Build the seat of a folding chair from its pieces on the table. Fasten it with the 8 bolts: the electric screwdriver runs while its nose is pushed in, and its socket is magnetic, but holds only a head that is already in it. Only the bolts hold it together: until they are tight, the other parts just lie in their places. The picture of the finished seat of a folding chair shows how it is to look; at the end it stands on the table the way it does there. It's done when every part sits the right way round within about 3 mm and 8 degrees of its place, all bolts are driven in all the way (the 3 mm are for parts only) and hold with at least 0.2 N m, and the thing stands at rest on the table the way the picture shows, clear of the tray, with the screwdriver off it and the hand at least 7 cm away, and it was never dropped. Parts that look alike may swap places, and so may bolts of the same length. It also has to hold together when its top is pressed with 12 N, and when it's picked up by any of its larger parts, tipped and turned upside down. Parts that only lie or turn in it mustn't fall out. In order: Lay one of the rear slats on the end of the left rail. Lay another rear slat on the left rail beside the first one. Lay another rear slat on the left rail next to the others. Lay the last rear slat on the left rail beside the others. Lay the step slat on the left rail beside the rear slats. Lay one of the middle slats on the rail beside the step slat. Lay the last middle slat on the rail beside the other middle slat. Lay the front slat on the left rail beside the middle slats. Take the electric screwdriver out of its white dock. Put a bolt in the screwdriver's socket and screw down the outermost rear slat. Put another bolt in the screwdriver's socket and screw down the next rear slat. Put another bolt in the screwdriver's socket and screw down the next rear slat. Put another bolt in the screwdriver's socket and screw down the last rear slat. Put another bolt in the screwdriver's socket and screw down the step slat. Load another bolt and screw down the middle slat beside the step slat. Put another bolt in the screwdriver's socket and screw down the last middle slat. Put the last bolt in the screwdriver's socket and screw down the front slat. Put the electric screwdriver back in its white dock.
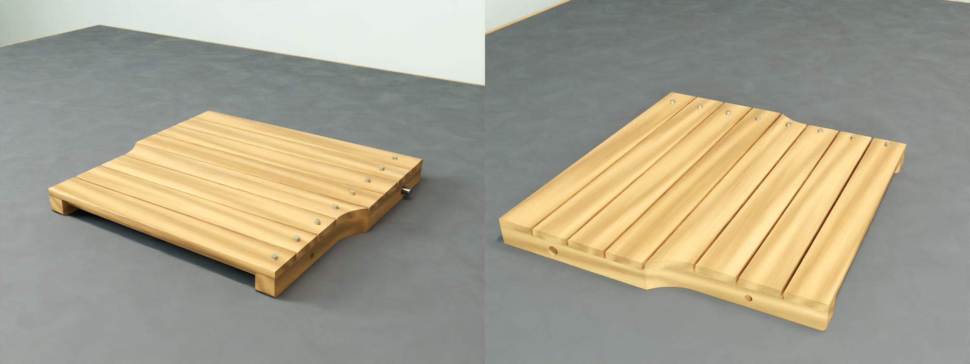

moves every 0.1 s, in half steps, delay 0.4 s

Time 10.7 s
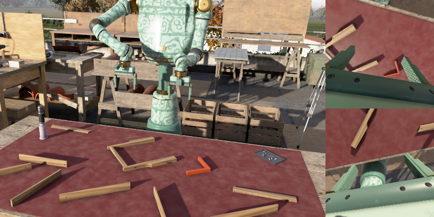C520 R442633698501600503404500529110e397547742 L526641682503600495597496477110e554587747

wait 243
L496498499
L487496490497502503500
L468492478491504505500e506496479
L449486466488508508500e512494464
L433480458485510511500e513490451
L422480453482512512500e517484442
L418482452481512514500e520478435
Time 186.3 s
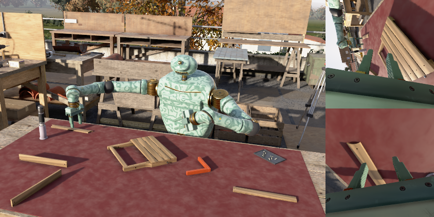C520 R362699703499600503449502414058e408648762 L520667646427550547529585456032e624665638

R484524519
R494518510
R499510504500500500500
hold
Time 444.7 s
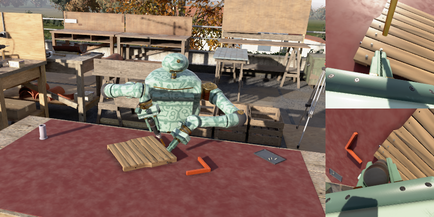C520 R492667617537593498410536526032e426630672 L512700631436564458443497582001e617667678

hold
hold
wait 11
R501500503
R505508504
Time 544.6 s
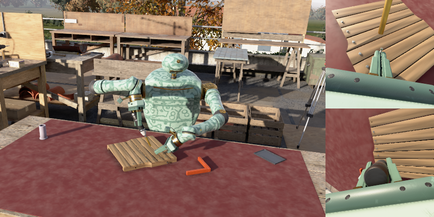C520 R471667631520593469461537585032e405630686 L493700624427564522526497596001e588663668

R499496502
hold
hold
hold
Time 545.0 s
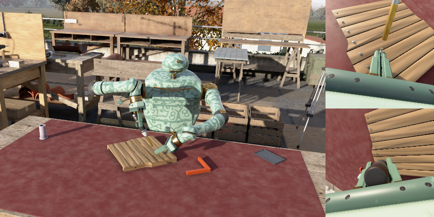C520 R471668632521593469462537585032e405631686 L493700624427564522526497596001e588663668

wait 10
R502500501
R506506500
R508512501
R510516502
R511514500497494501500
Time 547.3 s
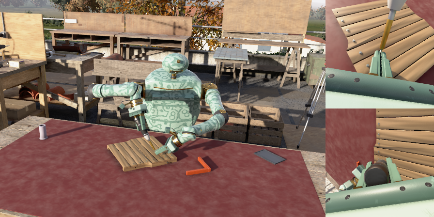C520 R474672629529587460436549560031e401636689 L494700624427565522526497597001e588663668

R506496502467442508500
R506496502469450507500
R505498504478462506500e490504515
R504500501488476504500
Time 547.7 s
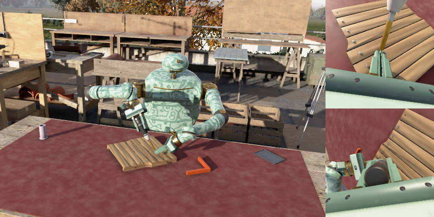C520 R474672627542578455416553513032e396640695 L494700624427565522526497596001e588663668

R501498503
R501498503
hold
hold
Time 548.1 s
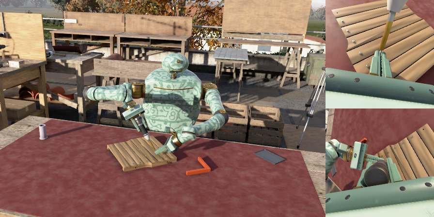C520 R476671626553572455415548478032e393642699 L494700624427565522526497596001e588663668

hold
hold
hold
hold
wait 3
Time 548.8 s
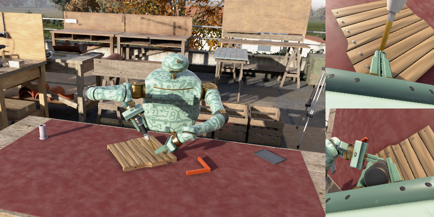C520 R476671626553572455415548478032e393642699 L494700624427565522526497596001e588663668

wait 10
L499498502500500500514
L499498502500500500512
hold
hold
L502498501
L507496499
L514490497
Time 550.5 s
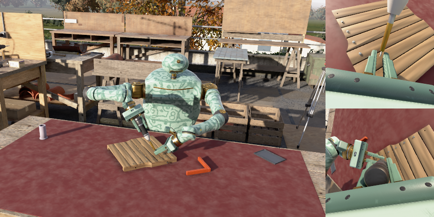C520 R476672626553573456415548478032e393642698 L493700624427565522526497596013e588663667

R496496499499502502500 L529480499
R493494491502506505500 L544474498
R486492477509514510500 L564470498
R475490460516524515500 L576470498
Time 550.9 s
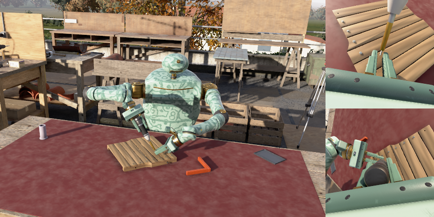C520 R476671626553573456415548478032e393642698 L495699624427565522526497596013e589663668

R465484443521536522500 L586472500
R455482430523546529500 L586474500
R453482423523550533500 L575478500
R452482420521552534500 L559482502
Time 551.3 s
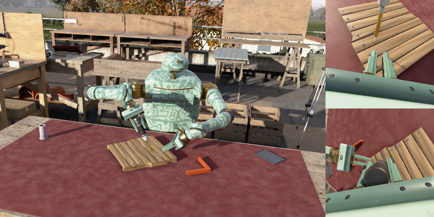C520 R472670621542579456410543490032e397639694 L508693623427565521526497597013e600660669

R515502528491484490500 L480504501500500500500
hold
R501498535492486488500
hold
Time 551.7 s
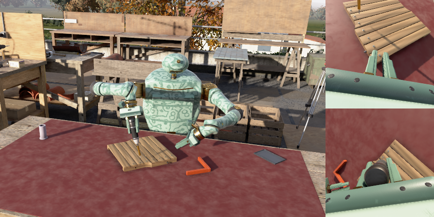C520 R463667605509592462406520528032e413627680 L524689623426564521525497597013e611658673

R507500499
R497496501
hold
hold
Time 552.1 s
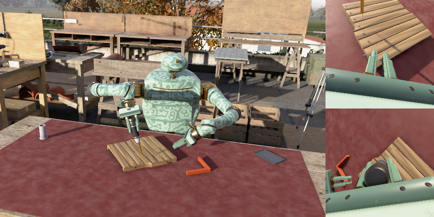C520 R466669613524588459406531512032e404632686 L519690623427565521526497597013e607659671

R501498503
hold
hold
hold
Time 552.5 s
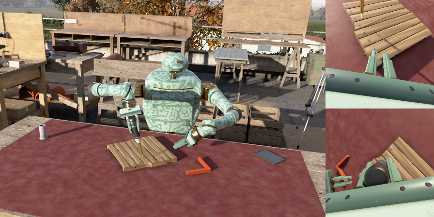C520 R466668612523588459406531512032e404632686 L519690623427565521526497597013e607659671

hold
hold
hold
hold
hold
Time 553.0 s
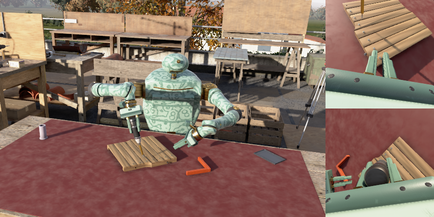C520 R466669612523588459406531512032e404632686 L519690623427565521526497597013e607659671

hold
hold
hold
hold
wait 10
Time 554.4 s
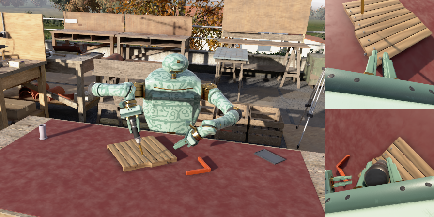C520 R466669612523588459406531512032e404632686 L519690623427565521526497597013e607659671

hold
hold
hold
hold
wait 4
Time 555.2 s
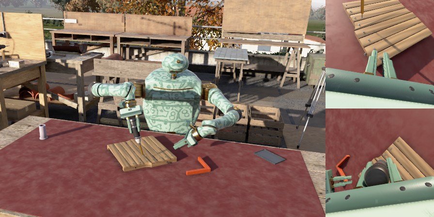C520 R466669612523588459406531512032e404632686 L519690623427565521526497597013e607659671

hold
hold
hold
hold
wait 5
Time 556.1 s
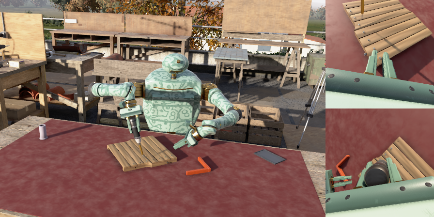C520 R466669612523588459406531512032e404632686 L519690623427565521526497597013e607659671

hold
hold
hold
hold
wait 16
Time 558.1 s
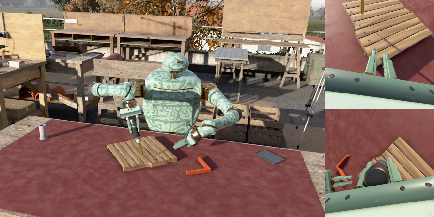C520 R466669612523588459406531512032e404632686 L519690623427565521526497597013e607659671

hold
hold
hold
hold
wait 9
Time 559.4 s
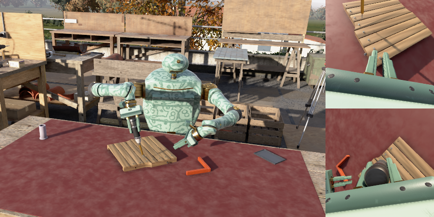C520 R466669612523588459406531512032e404632686 L519690623427565521526497597013e607659671

hold
hold
hold
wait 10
R499496502
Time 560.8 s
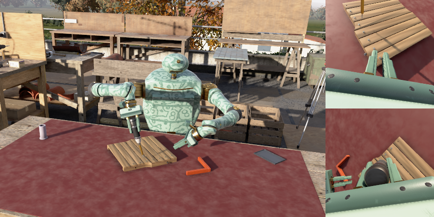C520 R466669612523588459406531512032e404632686 L519690623427565521526497597013e607659671

R496494494503506503500
R490492483505514509500
R482486465507524514500
R472482448511532520500
R468486440514538525500
R468488440511540526500
R476494453507532520500
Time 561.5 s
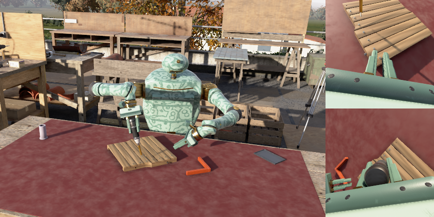C520 R463667608514591461406524523032e409629683 L519690623427565521526497597013e607659671

R483500472503520514500
R489504485501510509500
R495506496
R499504502
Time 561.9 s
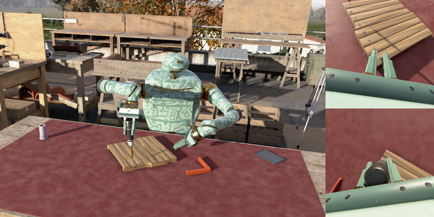C520 R457665597488594469413505549032e426622674 L519690623427565521526497597013e607659671

hold
hold
hold
hold
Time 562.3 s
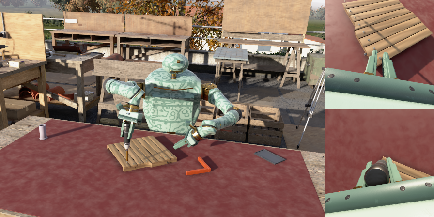C520 R455667595483594471415501553032e429622672 L519690623427565521526497597013e607659671

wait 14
R499500504
R497504503
R497508503
R498508506
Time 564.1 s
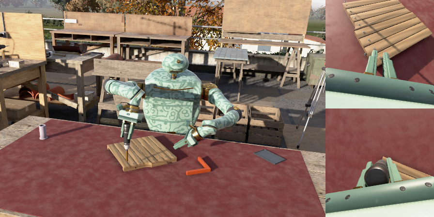C520 R455667595483594470415502553032e429622672 L519690623427565521526497597013e607659671

R498508506
R499506504
R501504503
R501502503
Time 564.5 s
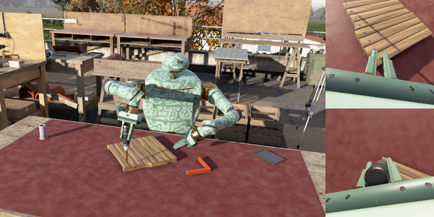C520 R454669595483594470415502553032e428623673 L519690623427565521526497597013e607659671

R501500503
hold
hold
hold
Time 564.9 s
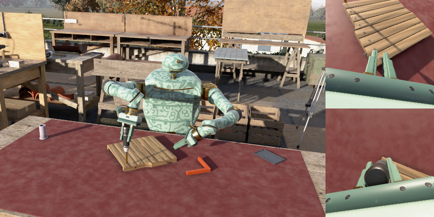C520 R454671596483594470415502553032e427624672 L519690623427565521526497597013e607659671

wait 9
L499498502500500500487
R501498503 L490500503500498500500
R501502503 L477506504500492500500
R499506502 L455512505499486497500
R499508502 L431518505499480497500
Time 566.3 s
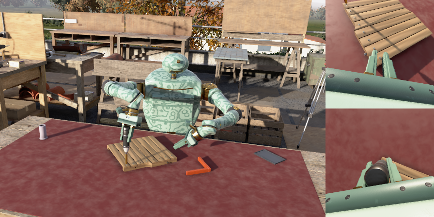C520 R454671596483594470415502553032e427624672 L519690623427565521526497597010e607659671

R499508502501500498500 L418522506499476497500
R499512502 L418528506499474497500
R499512502 L435530502499478497500
L459528501500486500500
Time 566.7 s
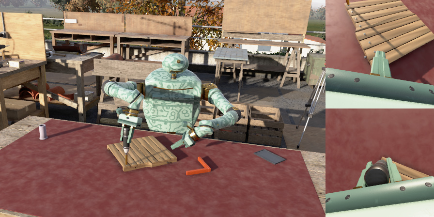C520 R454672596483594470415502553032e427625672 L509693623426566514516497599000e604660670

L480524501
L494522500500496500500
R502508501 L500518500
L500512500
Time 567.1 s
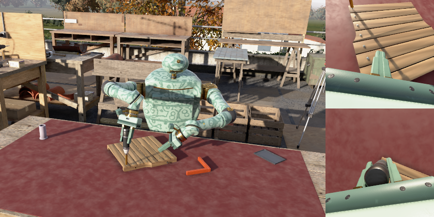C520 R454673596483594470415502553032e426626672 L495699624426567503501497600000e597661669

L500506500
R499510502 L500506500
hold
hold
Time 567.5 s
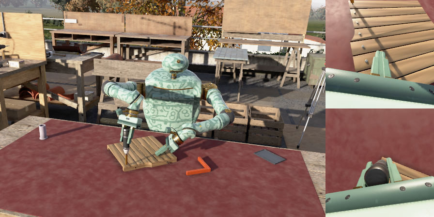C520 R454673596483594470415502553032e427626672 L494703624426567502500497600000e597663669

L502506501
hold
hold
R502508501
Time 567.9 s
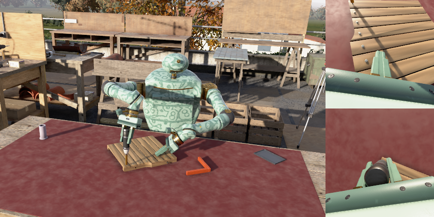C520 R454674596483594470415502553032e426626672 L494703624425566502500497600000e597664669

hold
hold
hold
R499508502
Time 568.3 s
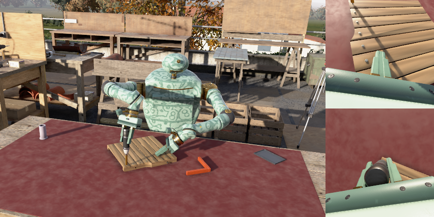C520 R454674596483594470415502553032e427626672 L494703624425566501499497600000e597664669

hold
R500510500
hold
hold
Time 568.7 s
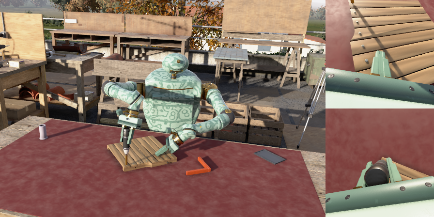C520 R454674596483594470415502553032e427626672 L494703624425566502499497600000e597664669

hold
hold
hold
R502510501
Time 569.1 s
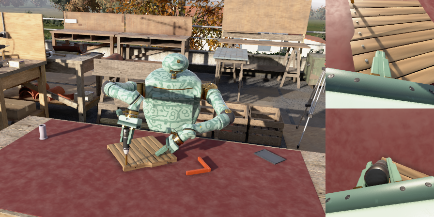C520 R454674596483594470415502553032e427626672 L495703624425566501499497600000e597664669

hold
hold
hold
hold
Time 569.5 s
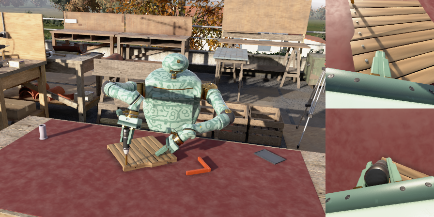C520 R454674596483594470415502553032e427626672 L495703624425566501499497600000e597664669

R499510502
hold
hold
hold
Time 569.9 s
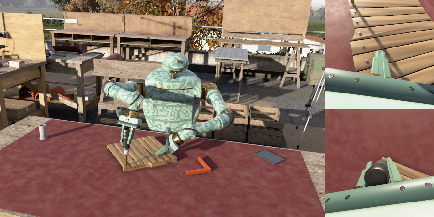C520 R454674596483594470415501553032e427626672 L494703624425566501499497600000e597664669

hold
hold
hold
hold
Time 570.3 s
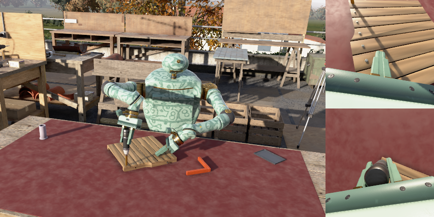C520 R454674596483594470415502553032e426626672 L495703624425566501499497600000e597664669

hold
hold
R501510503
hold
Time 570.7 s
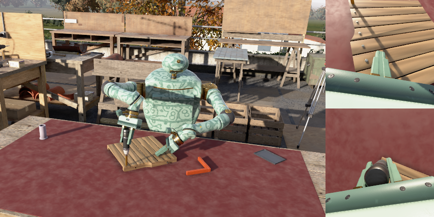C520 R454674596483594470415502553032e426626672 L495703624425566501499497600000e597664669

hold
hold
R499510502
hold
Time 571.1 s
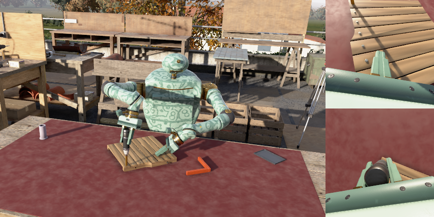C520 R454675596483594470415502553032e426626672 L495703624425566502499497600000e597664669

hold
hold
hold
hold
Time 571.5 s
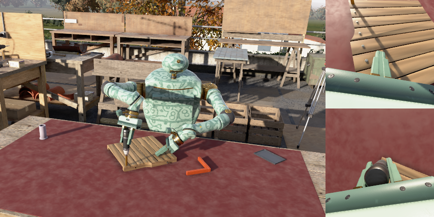C520 R454675596483594470415502553032e426626672 L495703624425566501499497600000e597664669

hold
hold
hold
hold
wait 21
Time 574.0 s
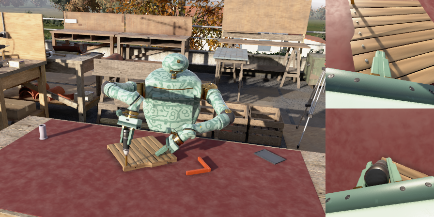C520 R454675596483594470415502553032e426626672 L495703624425566501499497600000e597664669

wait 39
R499504502
R499500502
R499490502
R501478503
R504464510
R507454520
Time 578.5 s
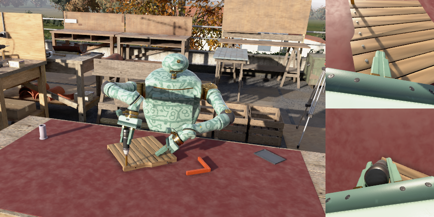C520 R454674596484594470415502553032e426626672 L495703623425566502499497600000e597664669

R511456537 L501502503
R516460552 L499496502
R522458567 L499486502
R526456580 L501472503
